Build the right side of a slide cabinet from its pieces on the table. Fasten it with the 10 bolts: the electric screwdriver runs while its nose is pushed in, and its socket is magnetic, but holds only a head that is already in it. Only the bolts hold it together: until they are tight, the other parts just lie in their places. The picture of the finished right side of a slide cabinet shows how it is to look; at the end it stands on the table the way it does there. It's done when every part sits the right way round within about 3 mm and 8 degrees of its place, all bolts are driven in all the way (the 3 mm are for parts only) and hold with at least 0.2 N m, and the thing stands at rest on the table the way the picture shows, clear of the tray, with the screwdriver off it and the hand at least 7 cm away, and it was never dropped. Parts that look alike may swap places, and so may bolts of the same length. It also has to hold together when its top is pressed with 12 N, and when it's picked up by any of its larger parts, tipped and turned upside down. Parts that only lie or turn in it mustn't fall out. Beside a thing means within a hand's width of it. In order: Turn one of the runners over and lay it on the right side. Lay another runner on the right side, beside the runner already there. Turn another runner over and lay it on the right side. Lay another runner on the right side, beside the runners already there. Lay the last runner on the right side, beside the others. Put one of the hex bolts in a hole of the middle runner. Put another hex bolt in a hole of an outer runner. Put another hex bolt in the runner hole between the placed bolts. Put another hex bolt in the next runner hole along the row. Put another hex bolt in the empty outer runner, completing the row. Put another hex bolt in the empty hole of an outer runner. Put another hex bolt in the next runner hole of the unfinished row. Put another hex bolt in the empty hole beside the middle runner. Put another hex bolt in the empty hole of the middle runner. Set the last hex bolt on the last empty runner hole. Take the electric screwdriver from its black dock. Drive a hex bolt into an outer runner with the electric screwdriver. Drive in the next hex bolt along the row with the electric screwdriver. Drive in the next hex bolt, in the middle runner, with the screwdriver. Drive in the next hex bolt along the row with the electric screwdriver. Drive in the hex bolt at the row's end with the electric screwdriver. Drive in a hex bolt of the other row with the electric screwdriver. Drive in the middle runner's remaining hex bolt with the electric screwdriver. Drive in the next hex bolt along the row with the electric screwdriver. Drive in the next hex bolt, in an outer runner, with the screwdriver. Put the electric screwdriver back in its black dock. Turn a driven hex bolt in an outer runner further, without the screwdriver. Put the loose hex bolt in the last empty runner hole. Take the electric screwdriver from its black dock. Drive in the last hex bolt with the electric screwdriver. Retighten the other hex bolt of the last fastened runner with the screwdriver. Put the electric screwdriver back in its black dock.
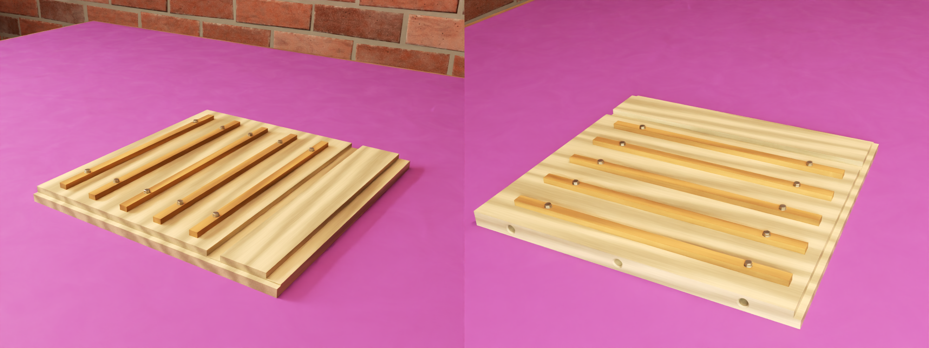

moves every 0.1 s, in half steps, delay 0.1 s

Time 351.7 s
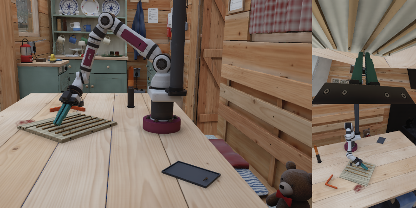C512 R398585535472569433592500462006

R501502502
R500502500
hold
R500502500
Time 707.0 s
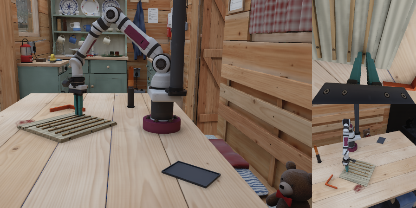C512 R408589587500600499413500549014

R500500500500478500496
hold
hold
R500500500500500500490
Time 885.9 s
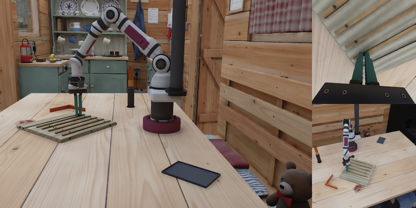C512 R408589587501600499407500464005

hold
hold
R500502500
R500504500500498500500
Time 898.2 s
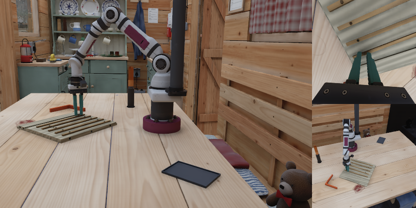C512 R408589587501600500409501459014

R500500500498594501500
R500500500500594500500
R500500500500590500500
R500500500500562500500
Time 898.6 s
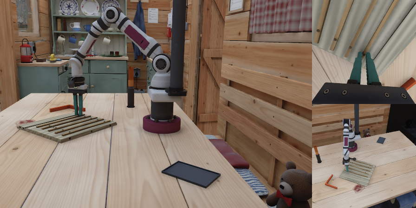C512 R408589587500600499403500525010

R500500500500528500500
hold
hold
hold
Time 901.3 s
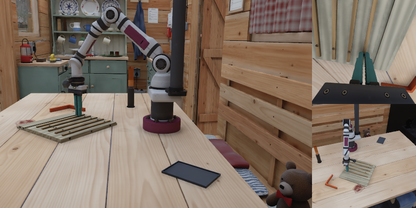C512 R408589587500600499411500546005

hold
R500518500500496500500
R500518500500496500500
R500518500500496500500
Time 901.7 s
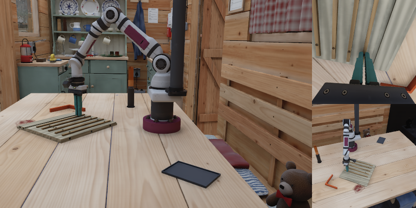C512 R408589587500600499410500544005

R500518500500496500500
R500518500500496500500
R500518500500496500500
R500518500500496500500
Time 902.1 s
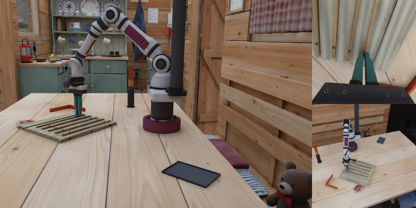C512 R408589587500600499409500542005

R502518499500496500500
R502518499500496500500
R502518499500496500500
R501518502500496500500
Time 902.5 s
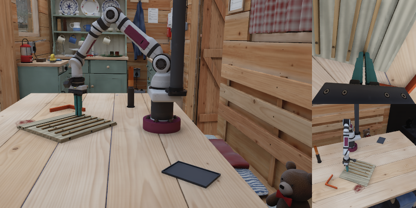C512 R408589587500600500408500540005

R501518502498496501500
R501518502500496500500
R501518502500496500500
R501518502500494500500
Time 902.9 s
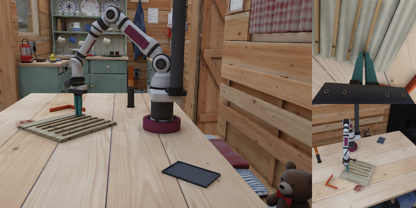C512 R408589587500600499408500538005

hold
R501516502500496500500
R501516502500496500500
R501516502500496500500
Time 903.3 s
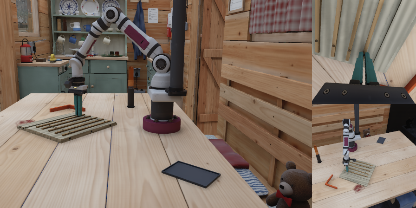C512 R408589587499600499407500536005

R501516502500496500500
R501516502500496500500
R501516502502496499500
R500516500502494499500
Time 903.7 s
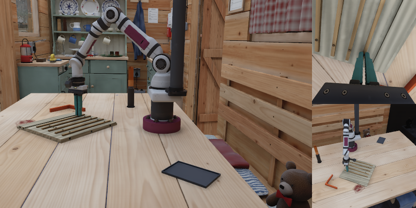C512 R408589587499600499406500535005

hold
R500516500500496500500
R500516500500496500500
R500516500500496500500
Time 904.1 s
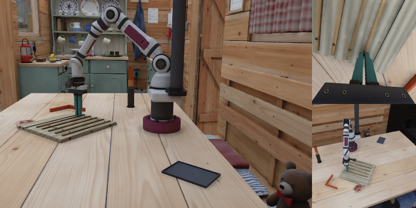C512 R408589587500600499405500532005

R500516500500494500500
hold
R500516500500496500500
R500516500500496500500
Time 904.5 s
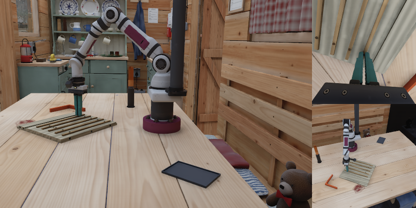C512 R408589587500600499405500530005

R500518500500496500500
R500518500499496498500
R500518500499494498500
hold
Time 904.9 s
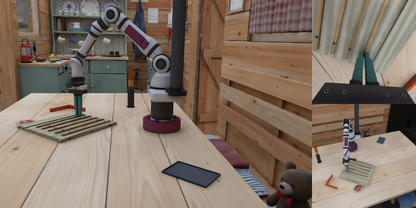C512 R408589587500600499404500528005

R500518500501496502500
R500518500500496500500
R500518500500496500500
R500518500500496500500
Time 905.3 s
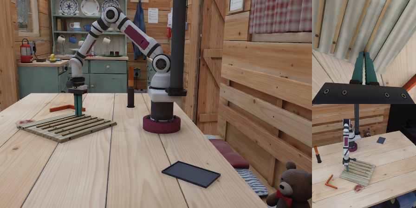C512 R408589587500600499403500526005

R500518500500496500500
R500518500500496500500
R500518500500494500500
hold
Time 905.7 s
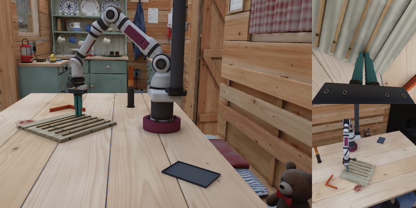C512 R408589587500600499403500524005

R500518500500496500500
R500518500500496500500
R500518500500496500500
R500518500500496500500
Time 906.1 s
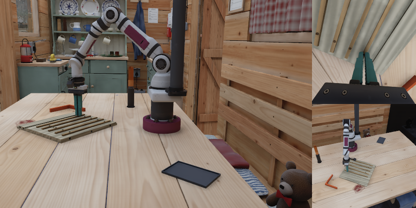C512 R408589587500600499402500522005

R500518500500494500500
hold
R500518500500496500500
R500518500500496500500
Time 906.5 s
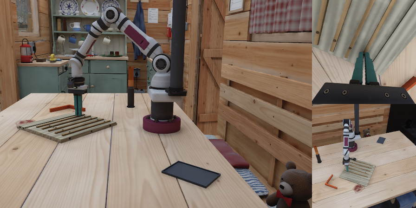C512 R408589587500600499402500520005

R502516499500496500500
R501516502500496500500
R501516502500496500500
R500516500500496500500
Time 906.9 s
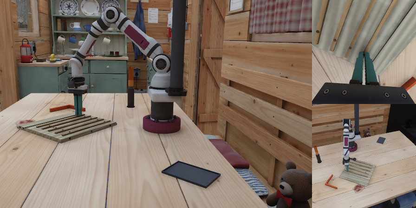C512 R408589587500600499402500518005

R500516500500494500500
hold
R500516500500496500500
R500516500500496500500
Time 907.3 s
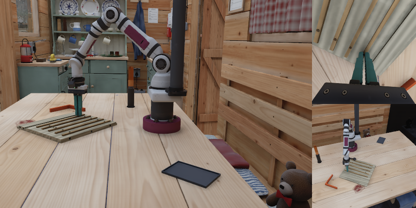C512 R408589587500600499401500516005

hold
R500516500500496500500
R500516500500494500500
hold
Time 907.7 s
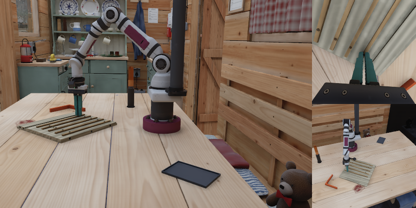C512 R408589587500600499401500514005

R500516500500496500500
R500518500500496500500
R500518500500494500500
hold
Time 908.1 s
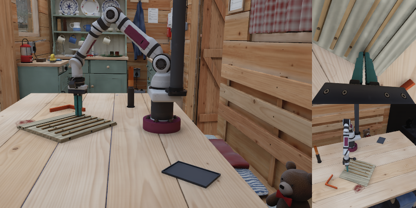C512 R408589587500600499401500511005

R501516502500496500500
R501518502500496500500
R501518502500496500500
hold
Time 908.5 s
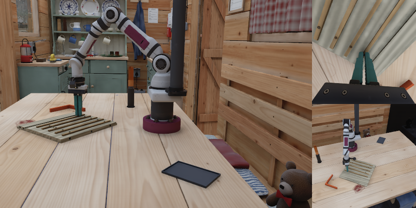C512 R408589587500600499400500509005

hold
hold
hold
hold
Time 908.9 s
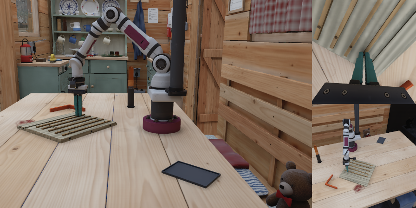C512 R408589587500600499400500509005

R501514502
R500510500
R500506500499498498500
R501500502
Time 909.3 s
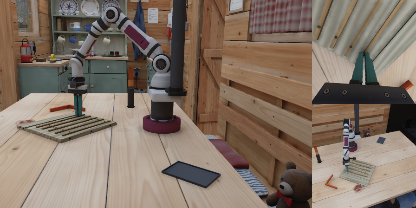C512 R408589587500600499400500509005

R499498503
hold
R499498503501500502514
R499498503501500502506
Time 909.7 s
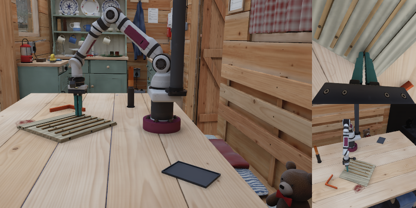C512 R408589587501600499400501508005

hold
hold
R500500500
hold
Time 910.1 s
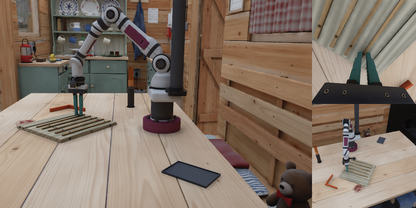C512 R408589587500600499400500508011

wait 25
R500500500500500500503
R500500500500514500500
R500500500500534500500
R502500499500534500496
R502500499500518500500
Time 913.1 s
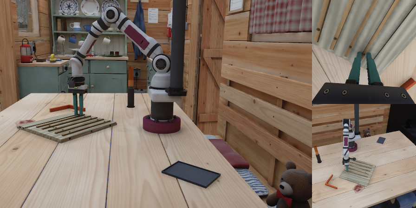C512 R408589587500600499403500523014

hold
hold
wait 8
R500500500500500500490
hold
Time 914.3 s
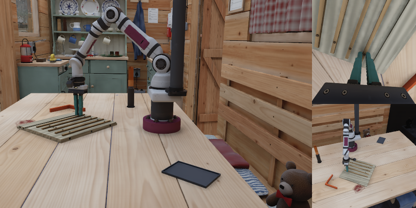C512 R408589587500600499404500526010

hold
hold
hold
hold
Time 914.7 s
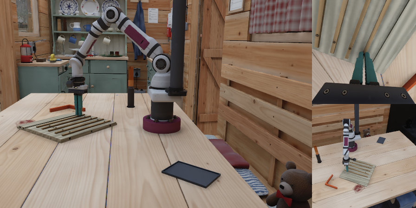C512 R408589587500600499404500526005

hold
hold
hold
hold
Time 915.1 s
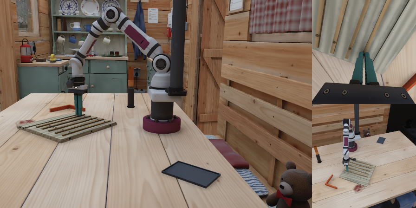C512 R408589587500600499404500527005

hold
hold
R500502500
R500504500500496500500
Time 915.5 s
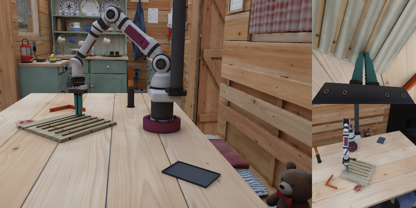C512 R408589587500600499404500527005

R500508500500494500500
R499510498500494500500
R499510498500494500500
R499514498500494500500
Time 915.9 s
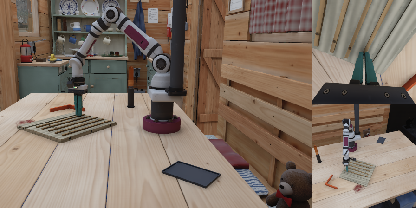C512 R408589587500600499403500523005

R499514498500494500500
R499516498
R497518499500496500500
R497518499500496500500
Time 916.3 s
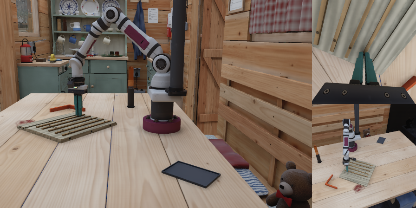C512 R408589587500600499402500521005

R497518499500496500500
R497518499500496500500
hold
R497516499499496503500
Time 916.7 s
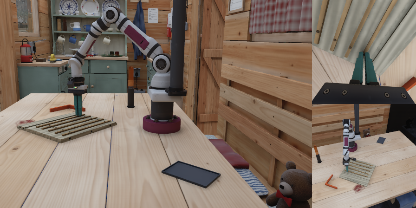C512 R408589587501600499402501519005

R497516499499494503500
hold
R497516499500496500500
R498516501500496500500
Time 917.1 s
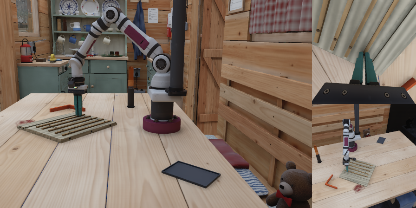C512 R408589587501600499401501516005

hold
R500516500501496502500
R500516500501494502500
hold
